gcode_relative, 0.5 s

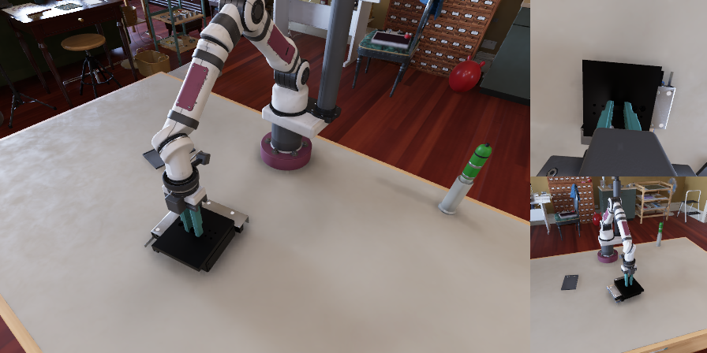R 443 36 79, 0 1 -100, 16 -99 0, 18. Camera 693 424 652, -59 -43 -68, -60 80 1

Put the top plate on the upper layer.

G91 G1 X0.0 Y0.1 Z-2.4 A0.0 B0.0 C0.0 S0.0
